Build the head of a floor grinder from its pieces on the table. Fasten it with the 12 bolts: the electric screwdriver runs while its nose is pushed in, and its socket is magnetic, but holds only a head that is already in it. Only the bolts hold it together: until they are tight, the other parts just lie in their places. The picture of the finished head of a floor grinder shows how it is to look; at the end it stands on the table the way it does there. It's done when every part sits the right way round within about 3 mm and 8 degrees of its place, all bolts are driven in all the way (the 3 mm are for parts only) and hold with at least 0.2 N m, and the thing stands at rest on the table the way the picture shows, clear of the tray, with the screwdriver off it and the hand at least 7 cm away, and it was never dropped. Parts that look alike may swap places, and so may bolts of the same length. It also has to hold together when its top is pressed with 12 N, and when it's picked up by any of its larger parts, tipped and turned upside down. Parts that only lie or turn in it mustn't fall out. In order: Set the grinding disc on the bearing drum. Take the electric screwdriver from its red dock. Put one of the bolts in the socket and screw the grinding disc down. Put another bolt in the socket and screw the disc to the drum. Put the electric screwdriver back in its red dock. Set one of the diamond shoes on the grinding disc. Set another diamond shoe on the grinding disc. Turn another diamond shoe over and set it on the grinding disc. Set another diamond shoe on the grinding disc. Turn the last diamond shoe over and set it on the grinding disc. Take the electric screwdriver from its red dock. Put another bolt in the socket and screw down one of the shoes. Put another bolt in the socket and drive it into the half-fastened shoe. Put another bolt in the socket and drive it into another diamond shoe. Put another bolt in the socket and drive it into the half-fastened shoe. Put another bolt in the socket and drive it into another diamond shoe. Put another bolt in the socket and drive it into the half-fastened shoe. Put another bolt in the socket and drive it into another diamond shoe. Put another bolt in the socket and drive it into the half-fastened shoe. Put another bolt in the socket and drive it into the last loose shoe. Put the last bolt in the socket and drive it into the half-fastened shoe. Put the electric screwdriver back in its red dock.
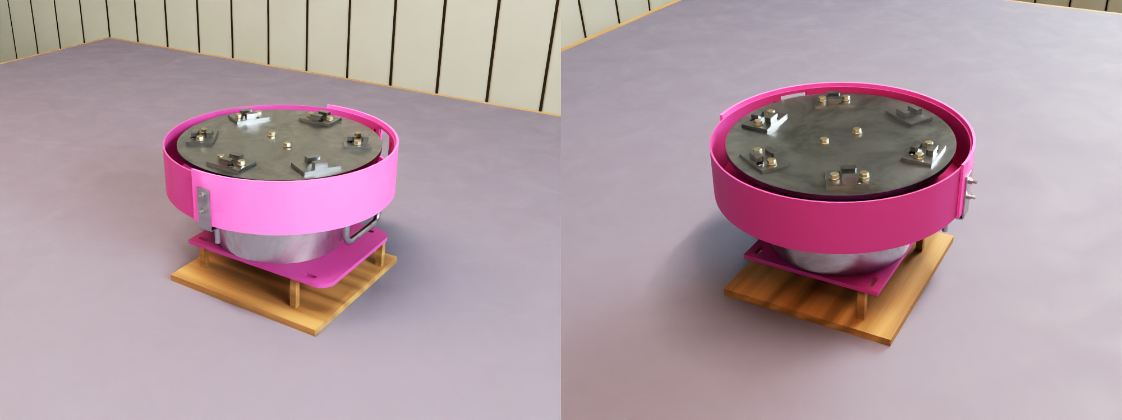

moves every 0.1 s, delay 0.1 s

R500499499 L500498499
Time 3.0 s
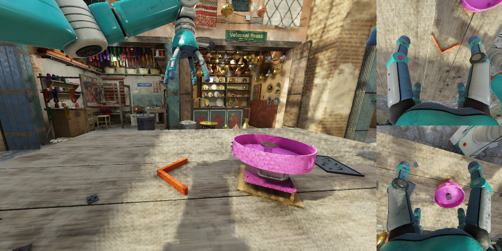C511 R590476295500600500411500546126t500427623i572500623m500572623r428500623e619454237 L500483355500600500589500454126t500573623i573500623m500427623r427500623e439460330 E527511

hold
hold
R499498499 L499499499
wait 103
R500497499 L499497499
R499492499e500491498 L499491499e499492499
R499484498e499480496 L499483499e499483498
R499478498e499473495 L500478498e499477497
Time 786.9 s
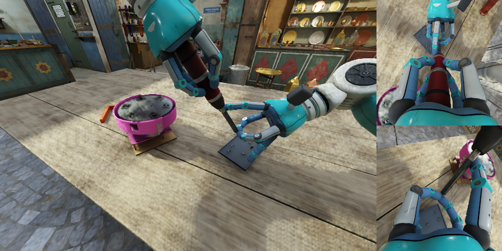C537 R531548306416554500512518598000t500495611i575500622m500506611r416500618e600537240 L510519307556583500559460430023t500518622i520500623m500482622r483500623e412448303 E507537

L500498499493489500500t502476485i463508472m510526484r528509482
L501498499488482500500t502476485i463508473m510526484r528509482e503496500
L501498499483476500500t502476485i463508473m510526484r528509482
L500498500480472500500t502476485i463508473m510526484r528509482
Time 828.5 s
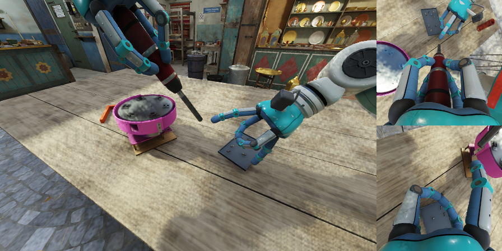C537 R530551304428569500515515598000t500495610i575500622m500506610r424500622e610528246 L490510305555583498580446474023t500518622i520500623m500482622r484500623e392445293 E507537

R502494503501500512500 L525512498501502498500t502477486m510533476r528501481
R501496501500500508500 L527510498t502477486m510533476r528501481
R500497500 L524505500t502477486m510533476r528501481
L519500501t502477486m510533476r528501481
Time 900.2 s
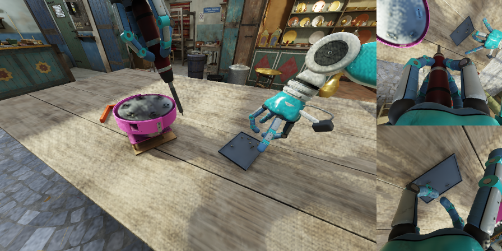C537 R555561321470595499415473545008t500490611i596500609m500511611r407500611e612512262 L487507320526597498568484571023t500519622i520500622m500482622r484500622e405442299 E507537

R509515512506466482500 L486498517501500516500t502478487i464497474m509534475r527497482
R506513508503475487500r497500497 L490499510501500511500t502478487i464497474m509534475r527497482
R504510505501485492500 L494499505501500506500t502478487i464497474m509534475r527497482
R502505502500494496500 L497499502500500503500t502478487i464497473m509534474r527497482
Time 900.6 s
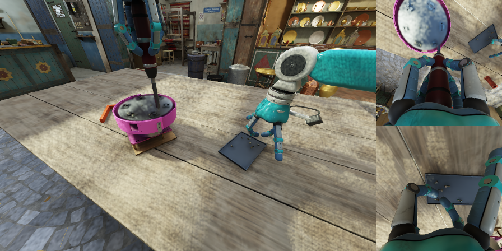C537 R560568327497600500400497494009t500489611i596500609m500511611r406500610e606507270 L480507327502600498570500571023t500519622i520500622m500482622r484500622e414439300 E507537

R500501500 L499499500500500501500t502478487i464497473m509535474r527497482
Lt502478487i464497474m509534475r527497482
R500499499501500500500 Lt502478487i464497474m509534475r527497482
Lt502478487i464497474m509534475r527497482
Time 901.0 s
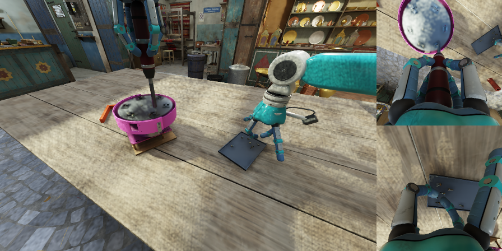C537 R560570328501600500401501489009t500489611i596500609m500511611r406500610e604507271 L479508328500600498570502571023t500519622i520500622m500482622r484500622e415439301 E507537

R500498499500500500500 Lt502478486i464497473m509534474r527497482
Lt502478486i464497473m509534474r527497482
Lt502478487i464497474m509534475r527497482
Lt502478487i464497474m509534475r527497482
Lt502478487i464497474m509534475r527497482
Lt502478487i464497473m509534475r527497482
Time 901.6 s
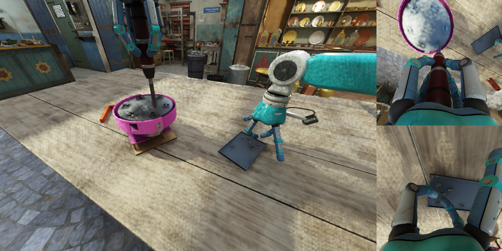C537 R560570328501600500401501489009t500489611i596500609m500511611r406500610e604507271 L479508328500600498570502571023t500519622i520500622m500482622r484500622e414439301 E507537

L500497499t502478487i464497473m509534475r527497482
Lt502478487i464497473m509534475r527497482
Lt502478487i464497474m509534475r527497482
L500500500t502478487i464497474m509534475r527497482
L501503502t502478487i464497473m509534475r527497482
R500499499 L501503501t502478487i464497473m509534475r527497482
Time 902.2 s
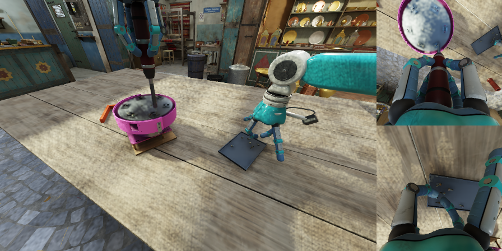C537 R560570328501600500401501489009t500489611i596500609m500511611r406500610e604507271 L480508329500600498570502571023t500519622i520500622m500482622r484500622e415439301 E507537

L500501500t502478486i464497473m509534474r527497482
L499501499t502478487i464497474m509534475r527497482
L499501499t502478487i464497474m509534475r527497482
L499501499t502478487i464497473m509534475r527497482
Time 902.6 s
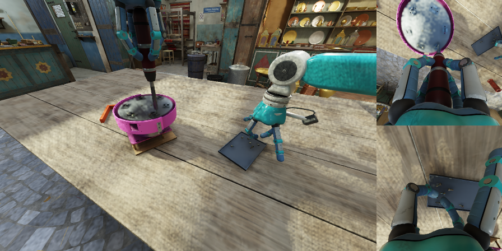C537 R560570328501600500401501489009t500489611i596500609m500511611r406500610e604507271 L480510329500600498570502571023t500519622i520500622m500482622r484500622e415441301 E507537

L500501499t502478487i464497473m509534475r527497482
L500500499t502478486i464497473m509534474r527497482
L500499499t502478486i464497473m509534474r527497482
Lt502478487i464497474m509534475r527497482
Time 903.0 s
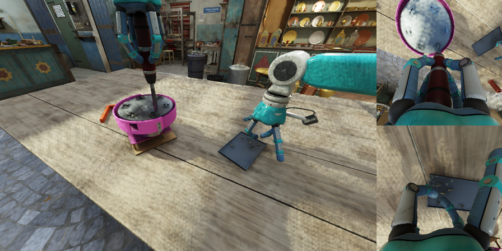C537 R560570328501600500401501489009t500489611i596500609m500511611r406500610e604507271 L480511329500600498570502571023t500519622i520500622m500482622r484500622e415441301 E507537

Lt502478486i464497473m509534475r527497482
Lt502478486i464497473m509534475r527497482
Lt502478487i464497473m509534475r527497482
Lt502478487i464497474m509534475r527497482
Lt502478487i464497474m509534475r527497482
Lt502478487i464497473m509534475r527497482
L500498498t502478487i464497473m509534475r527497482
L500500499t502478487i464497473m509534475r527497482
L500502499t502478486i464497473m509534475r527497482
Lt502478487i464497474m509534475r527497483
Lt502478486i464497474m509534475r527497482
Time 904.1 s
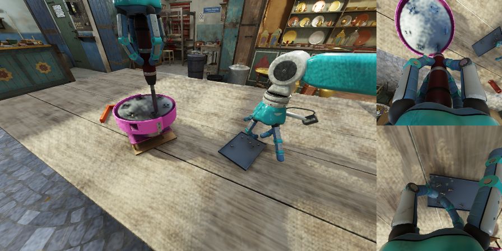C537 R560570328501600500401501489009t500489611i596500609m500511611r406500610e604507271 L480512329500600498570502571023t500519622i520500622m500482622r484500622e415442302 E507537

Lt502478487i464497474m509534475r527497482
Lt502478487i464497474m509534475r527497482
L499500499t502478487i464497474m509534476r527497483
L499502499t502478487i464497474m509534476r527497483
Lt502478487i464497474m509534476r527497483
L500502499t502478486i464497473m509534475r527497482
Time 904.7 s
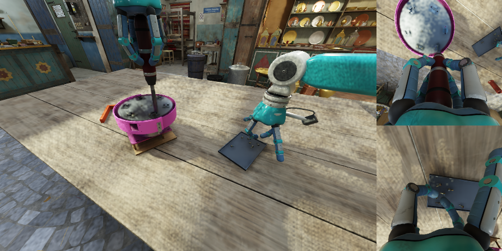C537 R560570328501600500401501489009t500489611i596500609m500511611r406500610e604507271 L480512329500600498570502571023t500519622i520500622m500482622r484500622e415442302 E507537

Lt502478486i464497473m509534475r527497482
L499502499t502478487i464497474m509534476r527497483
L499502499t502478486i464497474m509533476r527497482
Lt502478487i464497474m509533476r527497482
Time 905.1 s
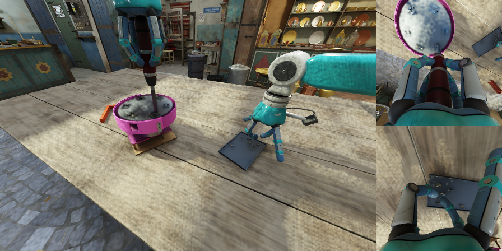C537 R560570328501600500401501489009t500489611i596500609m500511611r406500610e604507271 L480512329500600498570502571023t500519622i520500622m500482622r484500622e415442302 E507537

L500503499t502478487i464497474m509534476r527497483
Lt502478487i464497474m509534476r527497483
Lt502478486i464497474m509533476r527497482
L499502499t502478486i464497474m509533476r527497482
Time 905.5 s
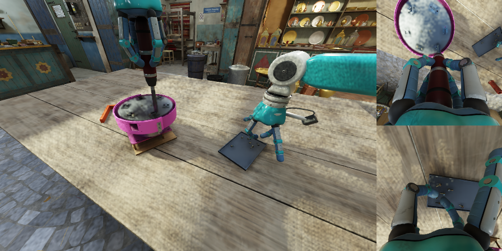C537 R560570328501600500401501489009t500489611i596500609m500511611r406500610e604507271 L480513329500600498570502571023t500519622i520500622m500482622r484500622e415442302 E507537

Lt502478486i464497474m509533476r527497482
L499503499t502478487i464497474m509533476r527497482
Lt502478487i464497474m509533476r527497482
R501501499500498500500 Lt502478487i464497474m509533477r527497483
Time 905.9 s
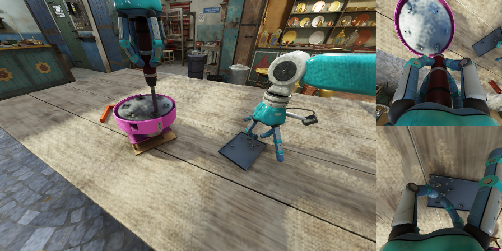C537 R560570328501600500401501489009t500489611i596500609m500511611r406500610e604507271 L480513329500600498570502571023t500519622i520500622m500482622r484500622e415442302 E507537

R501505499500496500500 Lt502478487i464497474m509533477r527497483
R502508499500495500500 Lt502478486i464497474m509533476r527497482
R502509499500495500500 L499503499t502478487i464497474m509533476r527497483
R503508499500496500500 Lt502478487i464497474m509533476r527497482
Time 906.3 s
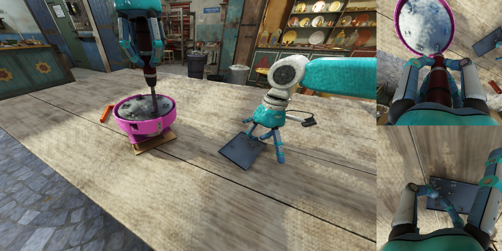C537 R561573327501600500401501484009t500489611i596500609m500511611r406500610e604508270 L480513329500600498570502571023t500519622i520500622m500482622r484500622e415442302 E507537

R502506499500496500500 Lt502478487i464497474m509533477r527497483
R501505499 Lt502478486i464497474m509533476r527497482
R500504499 Lt502478487i464497474m509533476r527497483
R500502499 L500503499t502478487i464497474m509533476r527497483
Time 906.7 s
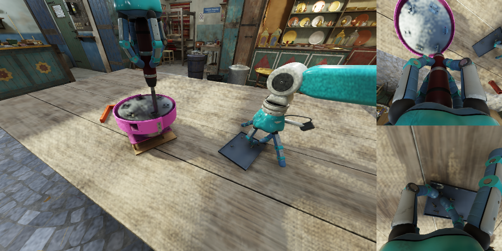C537 R562577327501600500402500478009t500489611i596500609m500511611r406500610e603509270 L480513329500600498570502571023t500519622i520500622m500482622r484500622e415442302 E507537

R500502500 Lt502478487i464497474m509533476r527497483
R500503500 L499503499t502478487i464497474m509533477r527497483
R500504499 Lt502478487i464497474m509533477r527497483
Lt502478487i464497474m509533476r527497483
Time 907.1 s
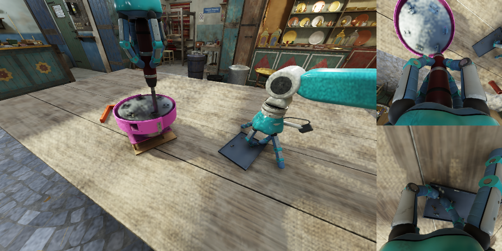C537 R562578327501600500402501478008t500489610i596500609m500511611r406500610e603510270 L480513329500600498570502571023t500519622i520500622m500482622r484500622e415442302 E507537

Rt500503501m500496500r498500498 Lt502478487i464497474m509534476r527497483
Lt502478487i464497474m509534476r527497483
Rt500503502m500496501 L500504499t502478486i464497474m509533476r527497482
Rt500503501m500496501 Lt502478487i464497474m509533477r527497483
